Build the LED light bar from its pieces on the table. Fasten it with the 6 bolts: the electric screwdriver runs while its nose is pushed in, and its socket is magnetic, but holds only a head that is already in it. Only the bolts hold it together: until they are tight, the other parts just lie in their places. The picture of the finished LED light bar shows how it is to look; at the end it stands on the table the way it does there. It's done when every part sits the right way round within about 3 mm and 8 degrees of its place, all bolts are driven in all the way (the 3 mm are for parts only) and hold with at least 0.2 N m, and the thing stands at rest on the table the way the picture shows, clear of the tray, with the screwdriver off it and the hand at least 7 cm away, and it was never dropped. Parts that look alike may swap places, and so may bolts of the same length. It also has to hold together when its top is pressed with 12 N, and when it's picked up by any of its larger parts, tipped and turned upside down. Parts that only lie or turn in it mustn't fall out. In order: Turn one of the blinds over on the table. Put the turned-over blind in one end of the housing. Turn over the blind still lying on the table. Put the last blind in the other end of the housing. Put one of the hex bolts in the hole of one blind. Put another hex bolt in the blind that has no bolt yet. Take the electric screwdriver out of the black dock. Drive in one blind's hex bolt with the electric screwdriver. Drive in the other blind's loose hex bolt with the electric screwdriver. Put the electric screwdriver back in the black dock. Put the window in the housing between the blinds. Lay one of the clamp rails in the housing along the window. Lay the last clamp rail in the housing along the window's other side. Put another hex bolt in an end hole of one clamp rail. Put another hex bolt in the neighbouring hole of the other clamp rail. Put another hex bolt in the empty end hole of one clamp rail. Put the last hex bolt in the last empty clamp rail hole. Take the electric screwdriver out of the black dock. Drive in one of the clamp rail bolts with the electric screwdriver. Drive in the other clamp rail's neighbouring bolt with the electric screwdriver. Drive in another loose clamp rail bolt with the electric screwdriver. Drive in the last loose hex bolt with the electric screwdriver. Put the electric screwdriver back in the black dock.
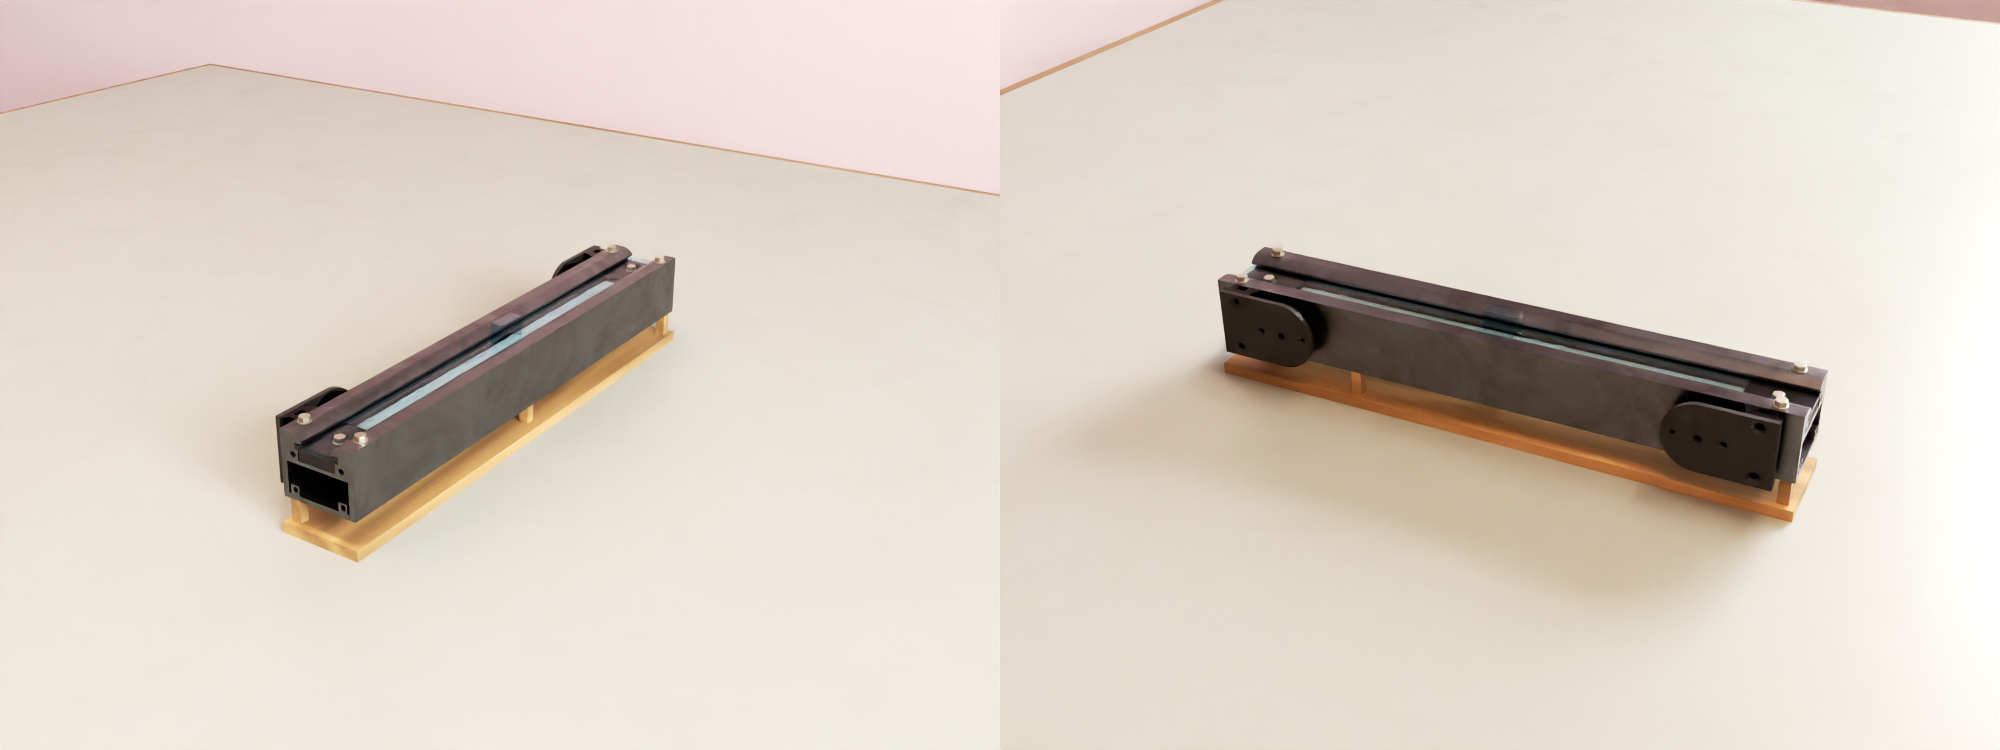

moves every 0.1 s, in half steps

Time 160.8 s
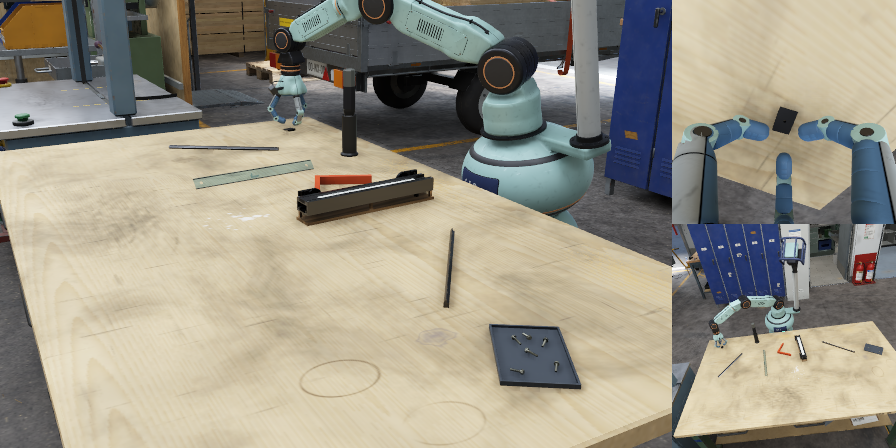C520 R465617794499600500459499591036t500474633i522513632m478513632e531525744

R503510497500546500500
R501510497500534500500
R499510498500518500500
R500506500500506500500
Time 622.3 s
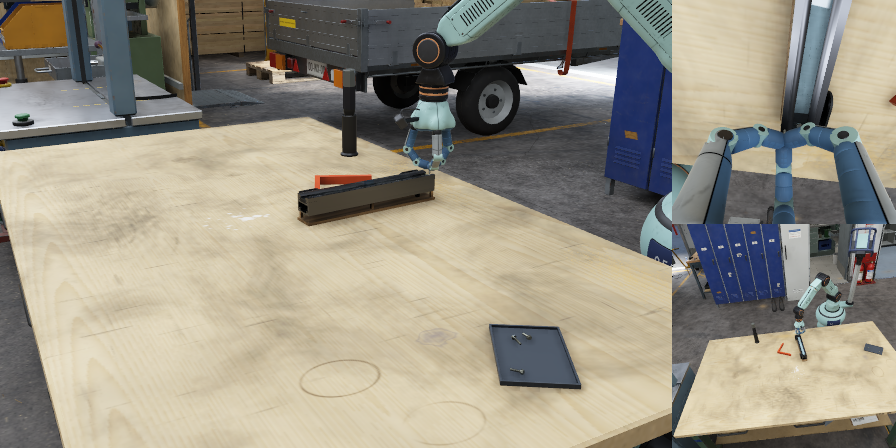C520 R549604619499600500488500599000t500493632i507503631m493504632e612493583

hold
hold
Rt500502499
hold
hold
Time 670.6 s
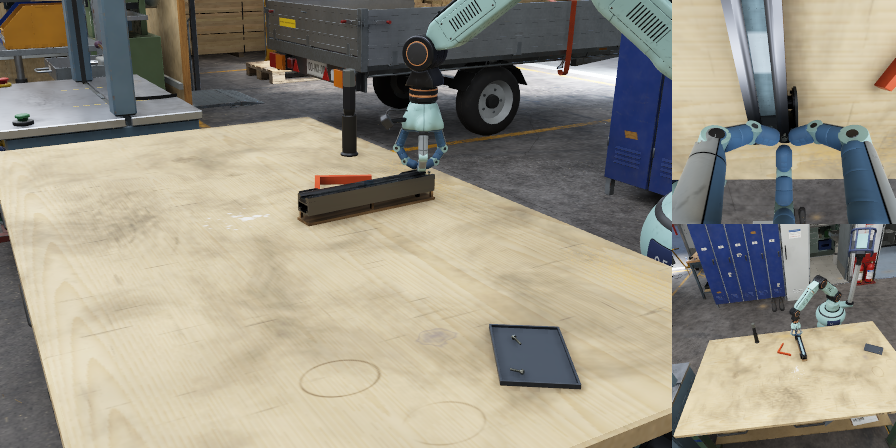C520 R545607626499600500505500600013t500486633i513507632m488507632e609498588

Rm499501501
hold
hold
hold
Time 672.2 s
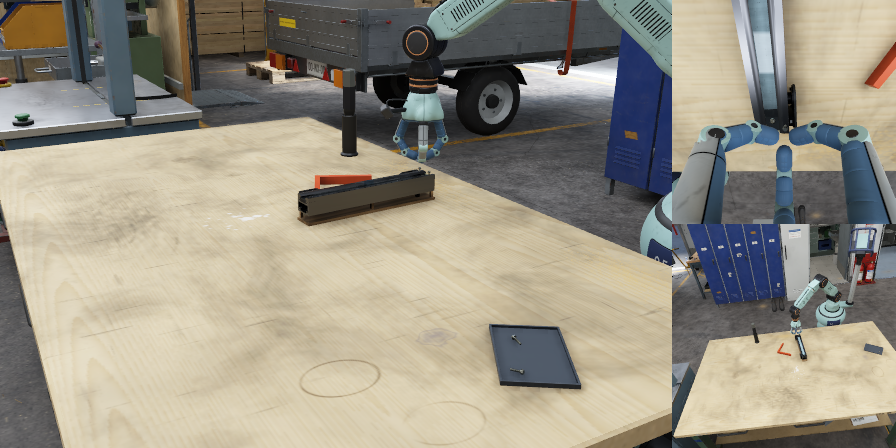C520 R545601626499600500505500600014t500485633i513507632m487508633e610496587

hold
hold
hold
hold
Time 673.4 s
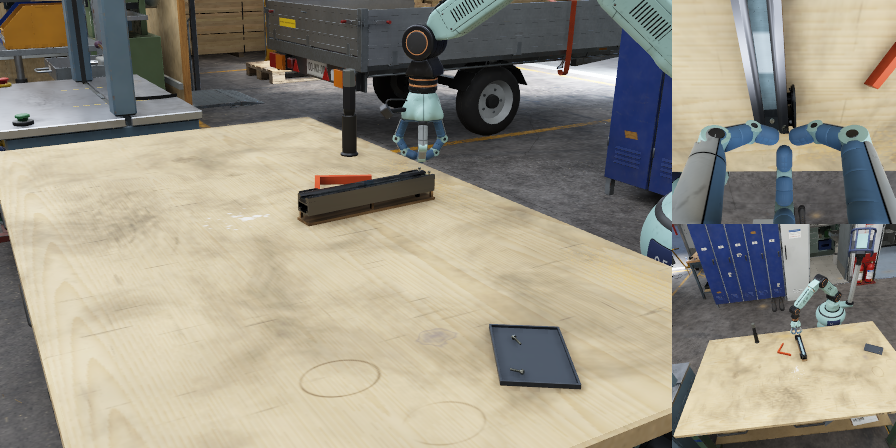C520 R545601626499600500505500600014t500485633i513507632m487508633e610496587

hold
hold
hold
hold
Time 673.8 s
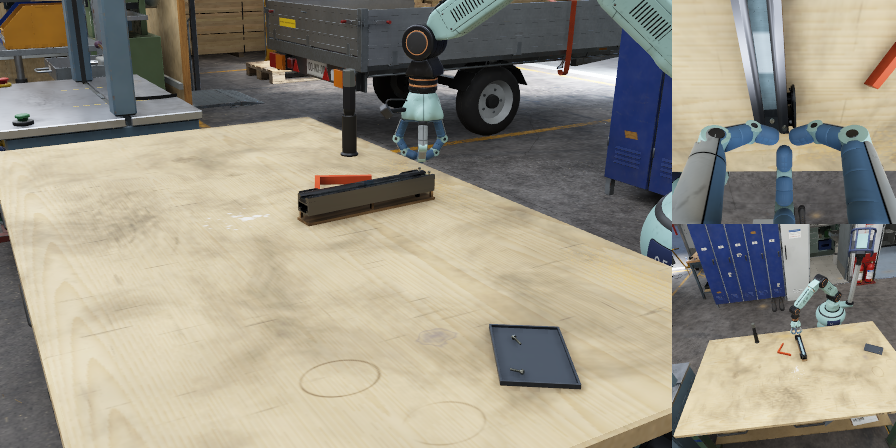C520 R545601626499600500505500600014t500485633i513507632m487508633e610496587

hold
hold
hold
hold
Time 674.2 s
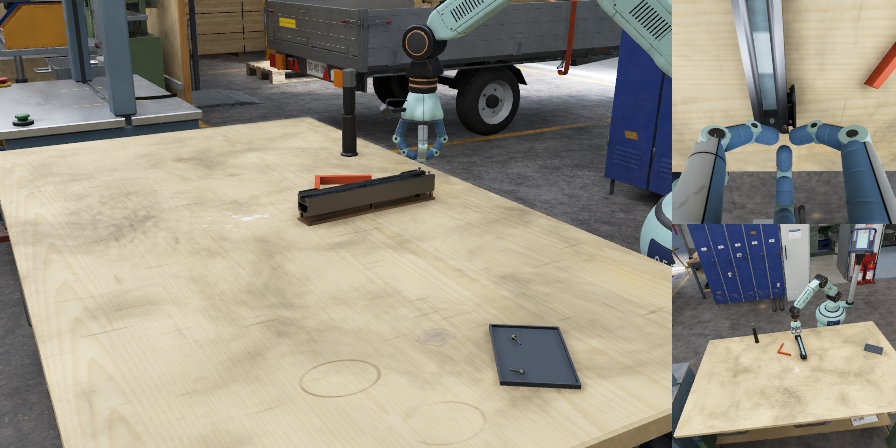C520 R545601626499600500505500600014t500485633i513507632m487508633e610496587

hold
hold
hold
hold
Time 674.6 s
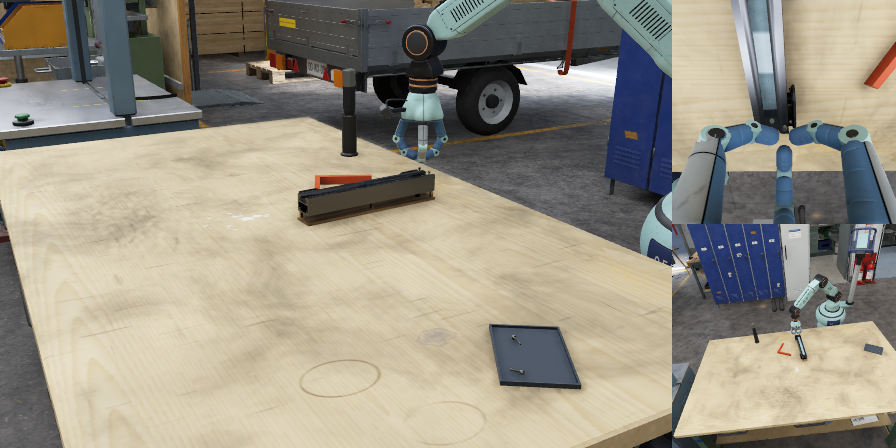C520 R545601626499600500505500600014t500485633i513507632m487508633e610496587

hold
hold
hold
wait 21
R502500499
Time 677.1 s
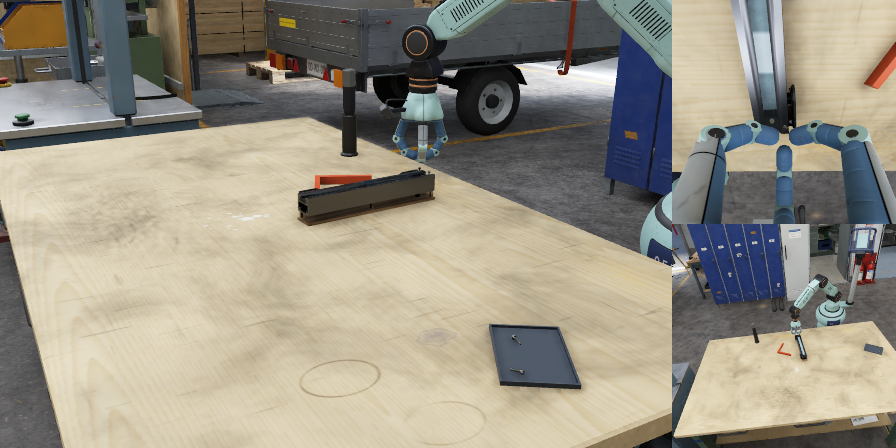C520 R545601626499600500505500600014t500485633i513507632m487508633e610496587

R502500490500496500500
R502500475500490500500
R503500462500484500500
R504498453500478500500
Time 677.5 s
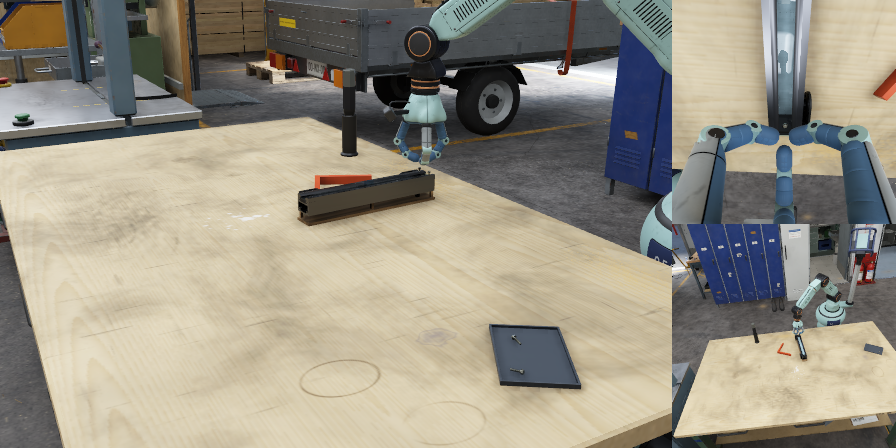C520 R546601620499600500496500600014t500485633i513507632m487508633e611495584

R506498439500476500500
R505498421500476500500
R505500406500476500500
R505502395500474500500
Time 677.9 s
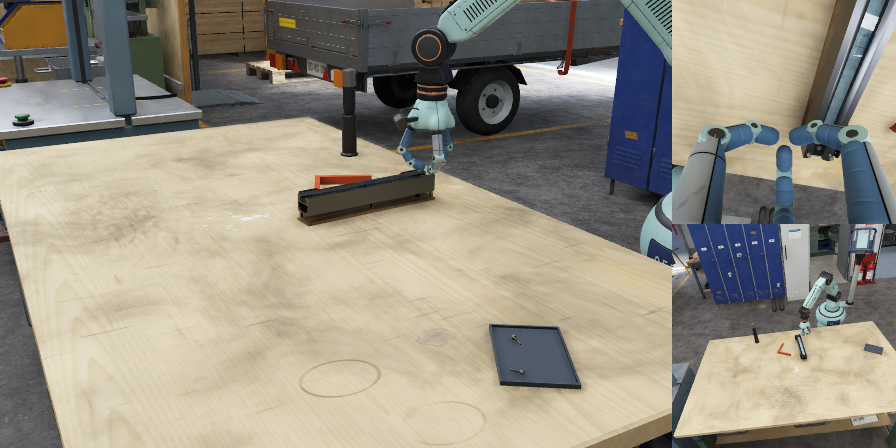C520 R547601604499600501480499598014t500485633i513507632m487508633e614490576

R509504396500474500500
R512506397498476501500
R512504397497476499500
R508502397497476499500
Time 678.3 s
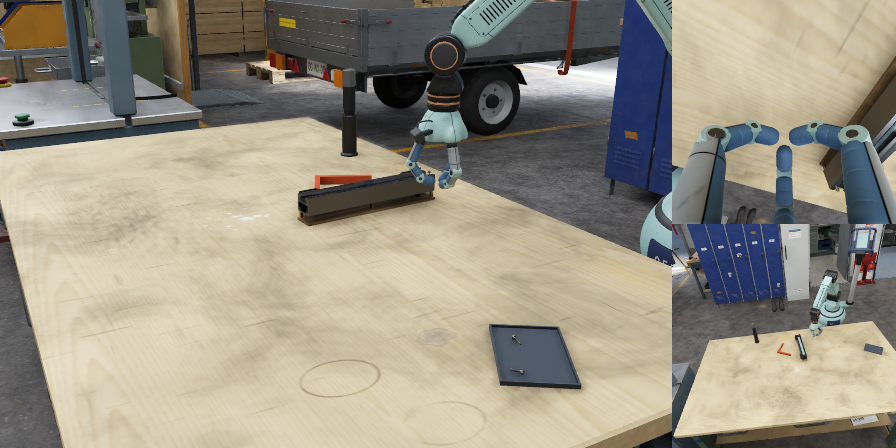C520 R549602578499600500459499591014t500485633i513507632m487508633e617487566

R508502397499476498500
R507500401500476500500
R510502398498474501500
R510504398498474501500
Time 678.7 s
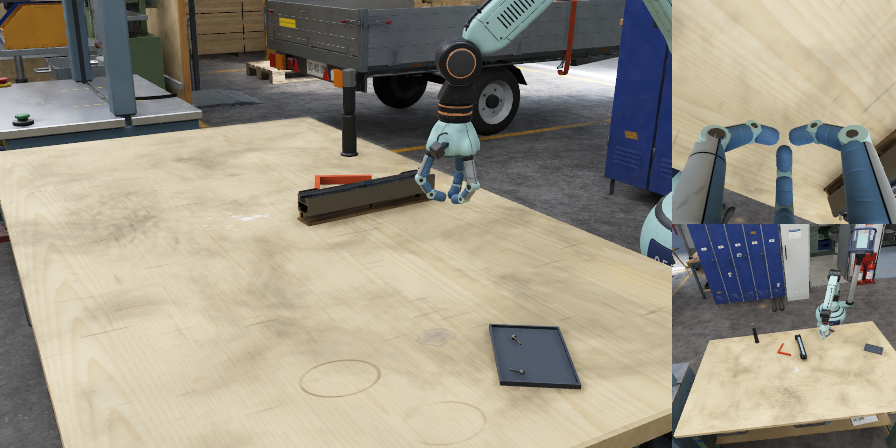C520 R551603556499600501443499582014t500485633i513507632m487508633e620486558

R510506398497476499500
R508508397497476499500
R505510395500474500500
R501508397500474500500
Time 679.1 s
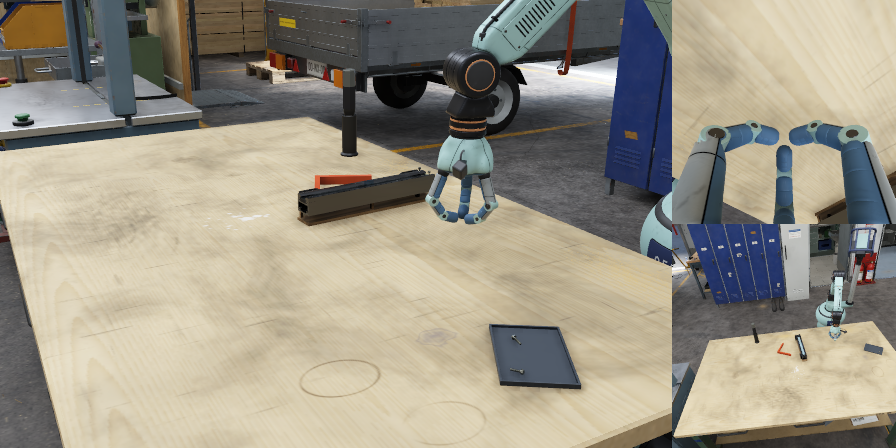C520 R553604534499600501428499570014t500485633i513507632m487508633e620487550

R503510396497476499500
R507510395497476499500
R508510398498476501500
R507508401498476501500
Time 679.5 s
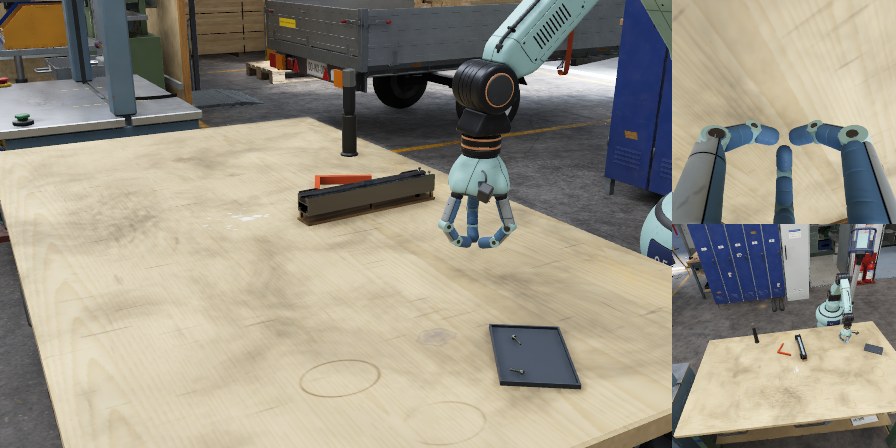C520 R554606513499600500418499557014t500485633i513507632m487508633e618491541

R509510400498476501500
R509512396498474501500
R508512398500474500500
R506510404499476498500
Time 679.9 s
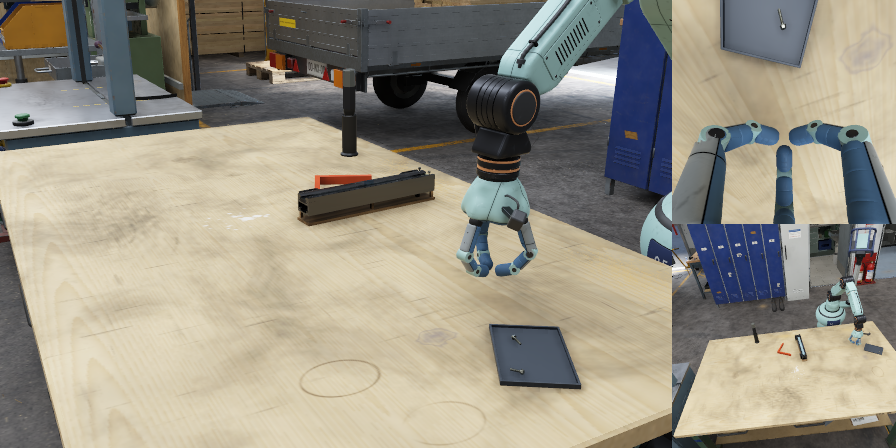C520 R556609489499600500408499538014t500485633i513507632m487508633e617497531

R506512413497476499500
R507514421498476501500
R506516432498474501500
R505516446498476501500
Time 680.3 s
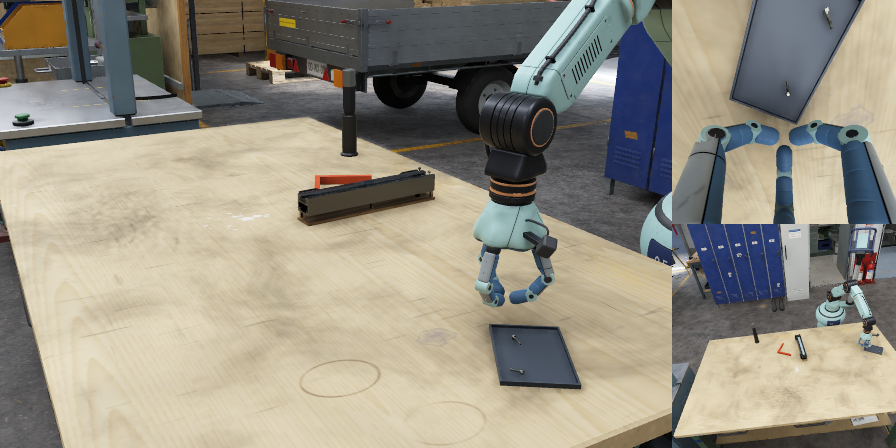C520 R558612472500600500402500520014t500485633i513507632m487508633e615505522

R503512462498480501500
R503508472500486500500
R500504485500492500500
R500502496
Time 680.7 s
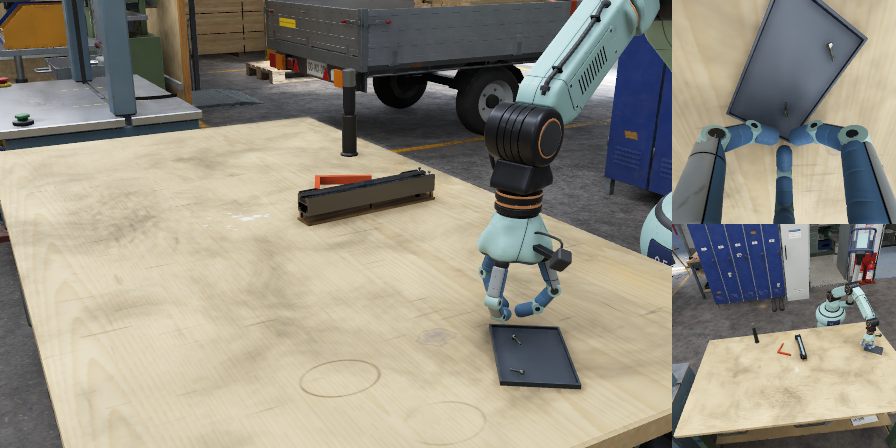C520 R558613467500600500401500511014t500485633i513507632m487508633e615509518

hold
hold
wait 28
R502504495
R502510490
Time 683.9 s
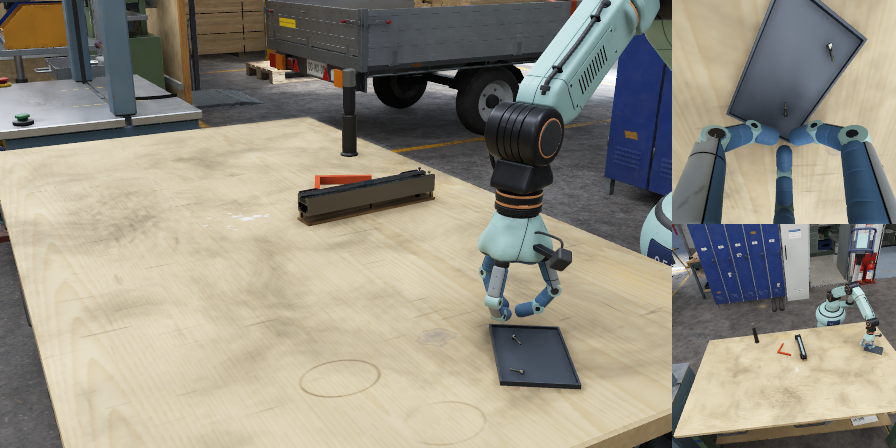C520 R558614467499600499401500511014t500485633i513507632m487508633e615509518

R505514487
R505516487
R505520487
R504520489
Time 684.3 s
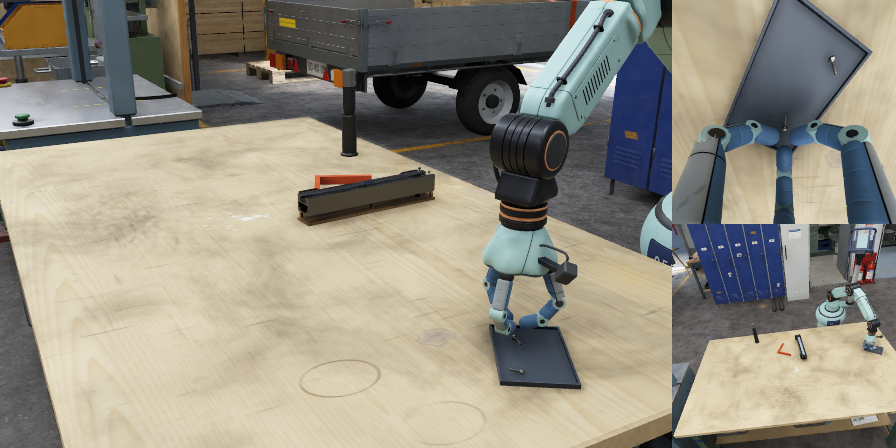C520 R559617464499600499401500511014t500485633i513507632m487508633e614511516

R502512495
hold
R500500500
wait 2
R500502500
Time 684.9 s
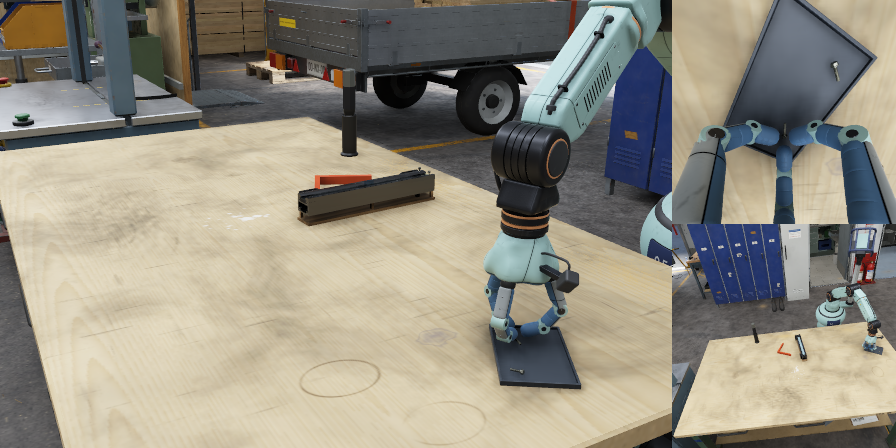C520 R560619463499600499401500511014t500485633i513507632m487508633e614512515

R500506500
R498510501
R498510501
R500506500
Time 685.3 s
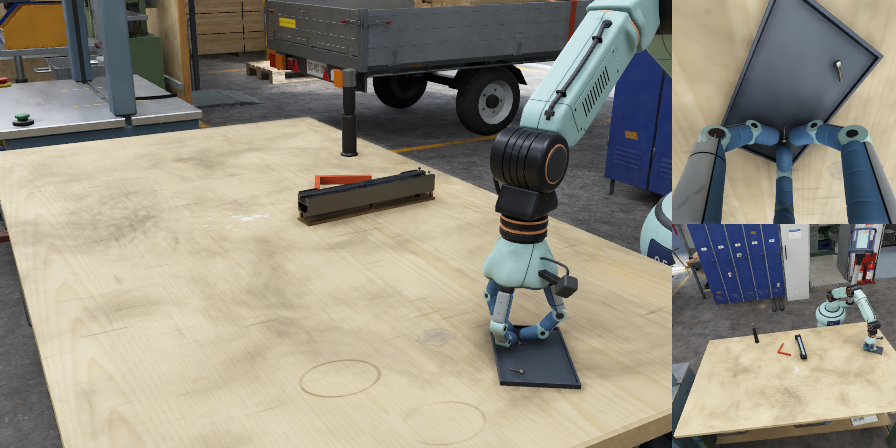C520 R560621463500600499401500511014t500485633i513507632m487508633e614513515

R502504499
R502504499
R500504500
R500506500
R500500500t500499500m499500500
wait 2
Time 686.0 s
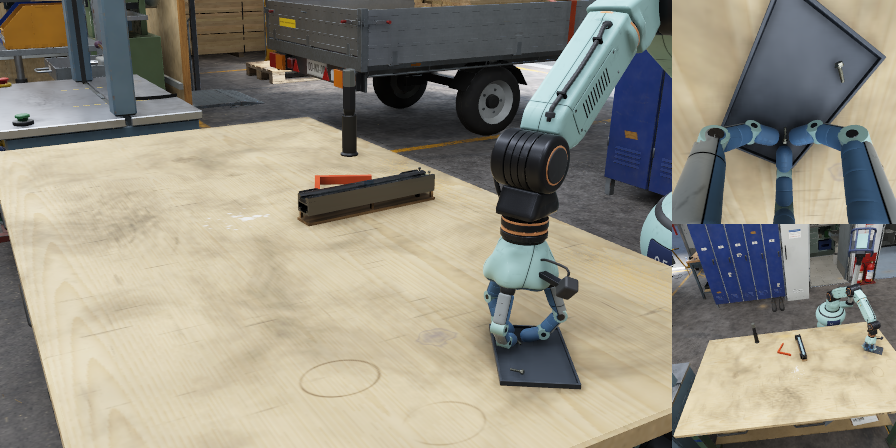C520 R560621463500600499401500511014t500485632i513507632m487508632e614513515

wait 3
Rt500501500m501500500
Rt500505500i496498500m504498500
hold
R500502500t500504500i496498500m504497500
Rt500504500i496498500m504497500
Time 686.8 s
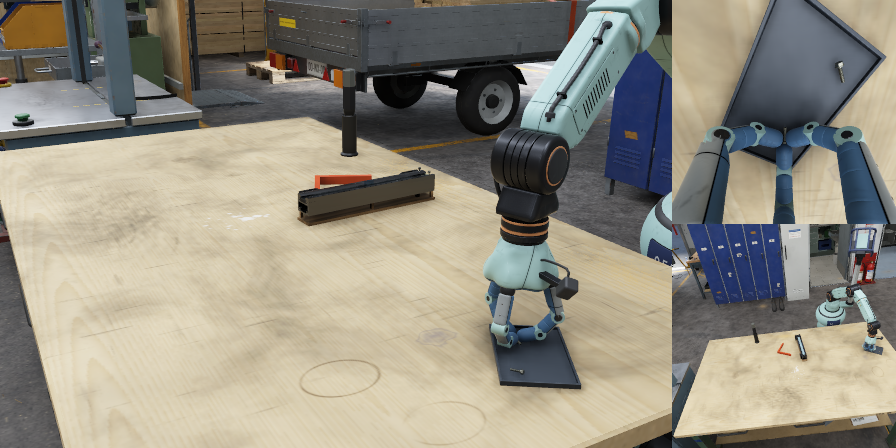C520 R560621463499600499401500511005t500490632i509505632m491505632e614513515

R500502500t500504500i496498500m504498500
Rt500504500i496498500m502499500
Rt500500499i498499498m502499498
hold
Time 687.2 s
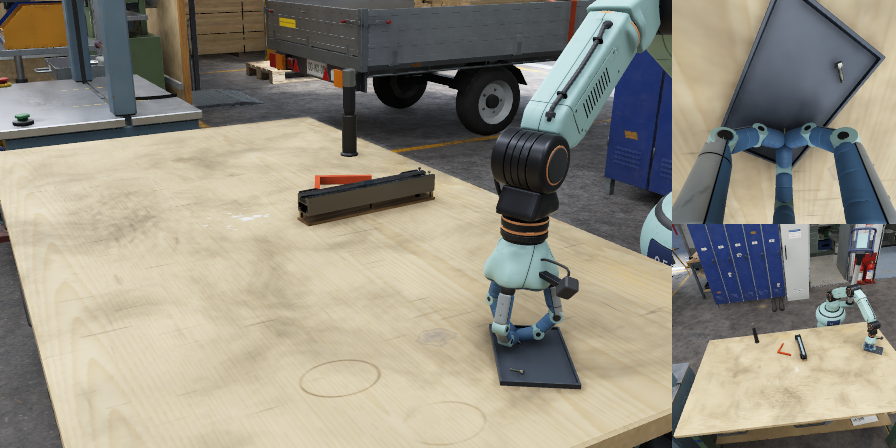C520 R560621463499600499401499511002t500492632i507504632m492505633e614513515

R500502500t500500499
Rt500501499
hold
hold
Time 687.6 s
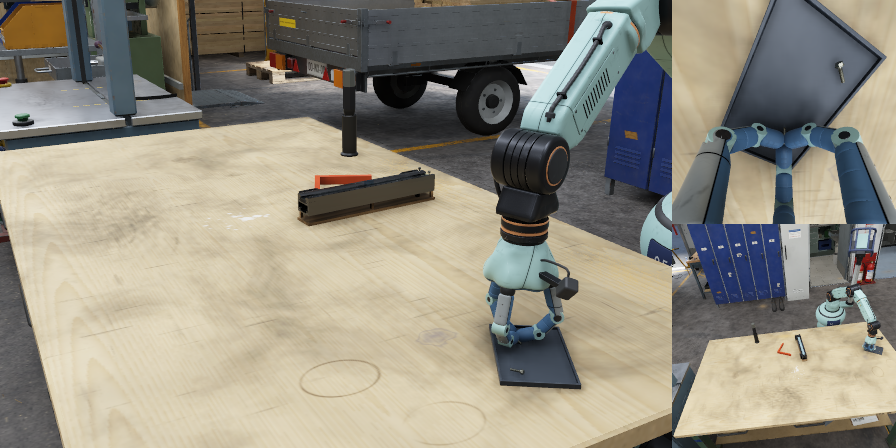C520 R560621463499600499401500511002t500491632i508504632m492504632e613513515

R500502500
hold
hold
hold
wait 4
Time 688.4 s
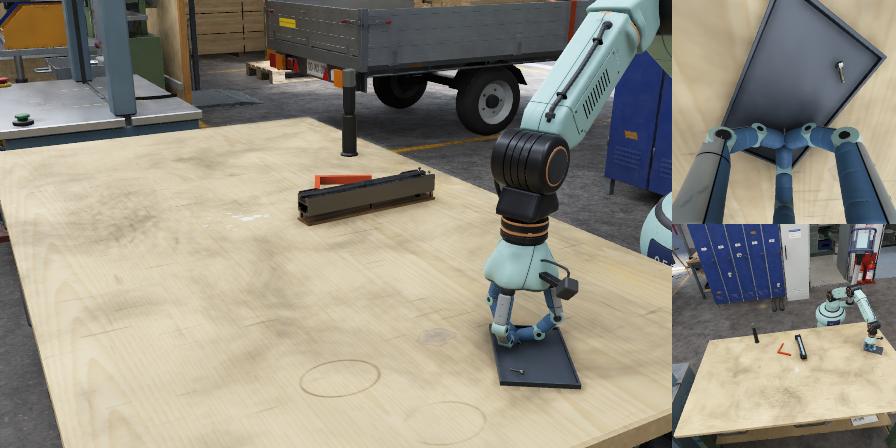C520 R560621463499600499401500511002t500491632i508504632m492504632e613513515

R500500500
R500498500
R500494500
R498490501
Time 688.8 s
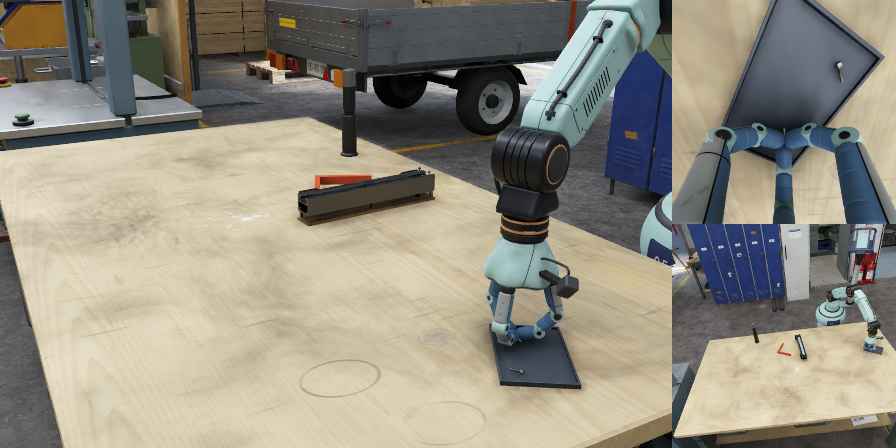C520 R560620463500600499401500511002t500491632i508504632m492504632e614513515

R498488501
R499486498
R504490489500504500500
R508492479500510500500
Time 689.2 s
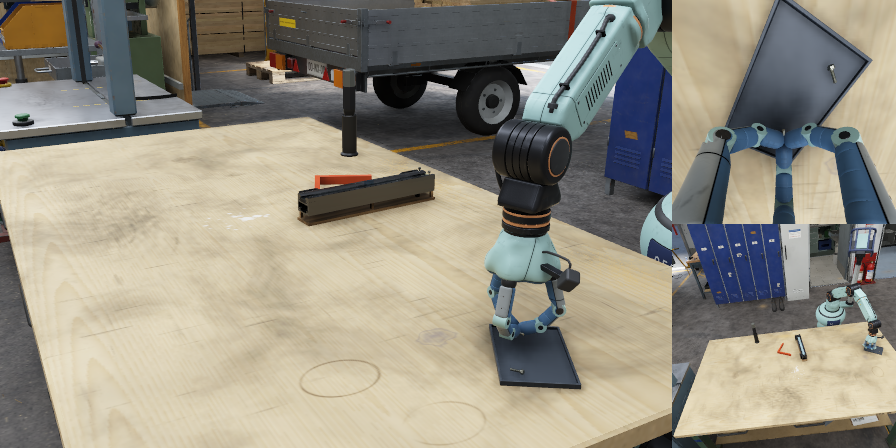C520 R560618462500600499401500513001t500491632i508505632m493504631e614512515

R512492467500518500500
R514488457500526500500
R519486453500528500500
R521484447498526501500
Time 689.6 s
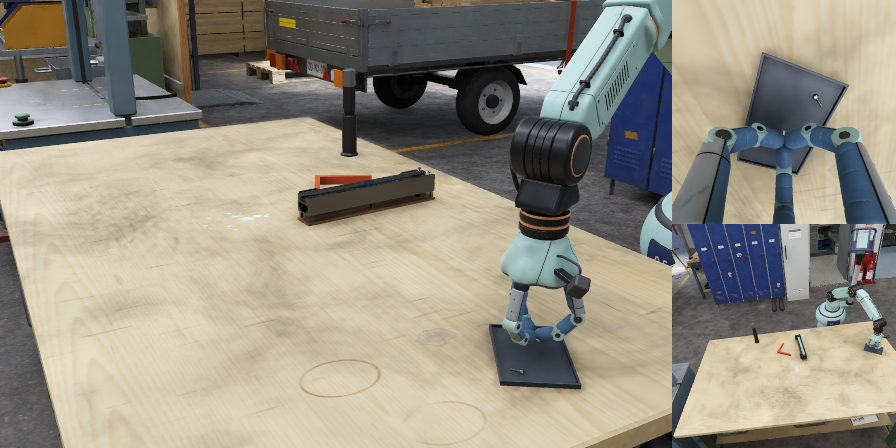C520 R564615452500600499405500532001t500491632i508505632m493504631e616514511

R523484447498528501500
R523490447500528500500
R520500455500526500500
R516510462500526500500
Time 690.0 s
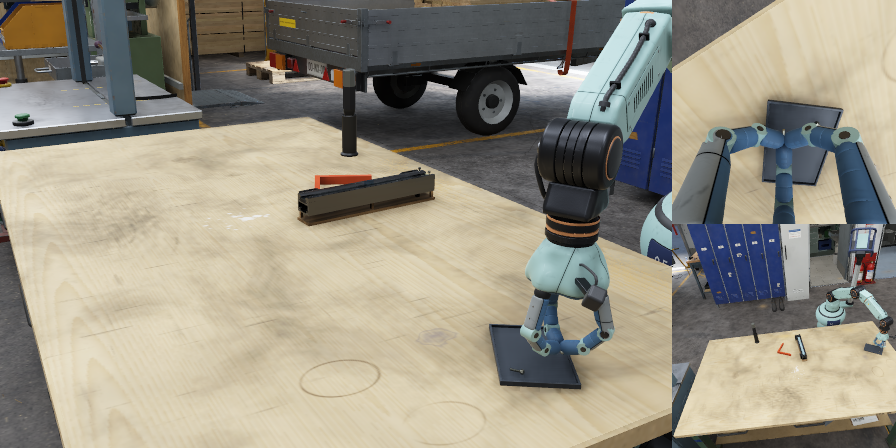C520 R568614442499600499414500550001t500491632i508505632m493504631e619518506

R509516475500522500500
R504516485498514501500
R502510495
hold
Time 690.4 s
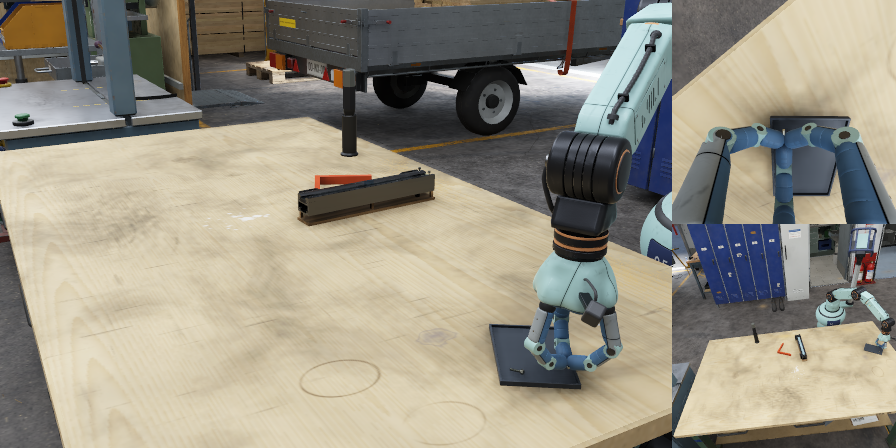C520 R569616439499600499419500558001t500491632i508505632m493504631e619521503

R500500500500500500500
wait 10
Rm501499500
hold
hold
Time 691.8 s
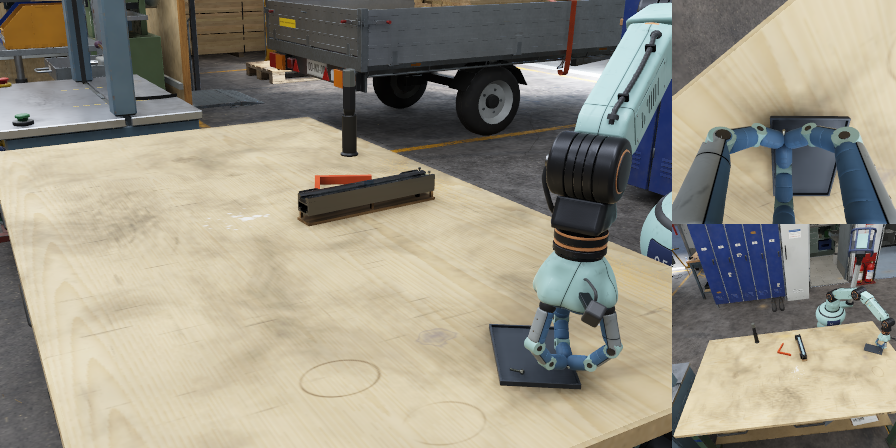C520 R569616439499600499419500558001t500491632i508504632m493504632e619521503

R497502499500502500500i499499499
R496502495
R496504491t500502499
R498506486
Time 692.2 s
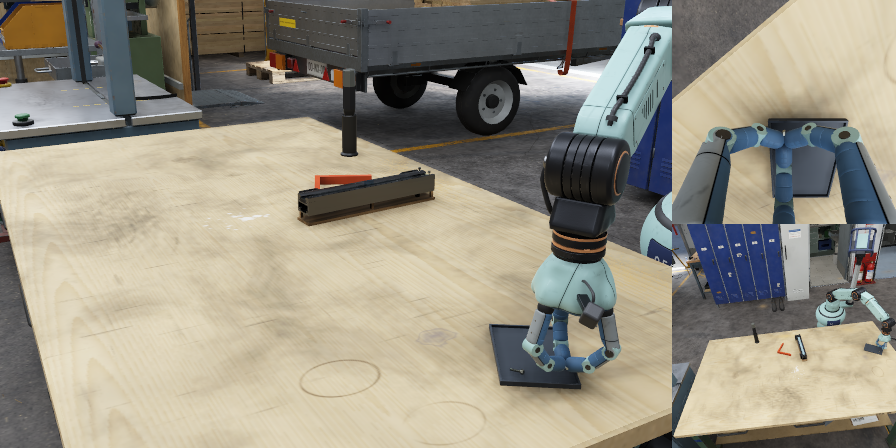C520 R569617438499600499419500559001t500491632i508504632m493504632e619523503

R498508486
R498508490
R498508494t500501499
R501508497
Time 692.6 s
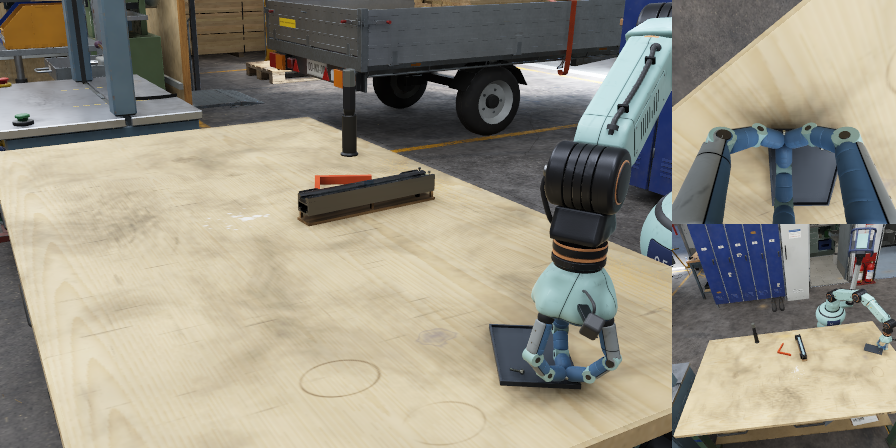C520 R568619435499600499419500559001t500492632i508504632m493504632e618527501

R502506499
R500506500
hold
R500504500m502499499
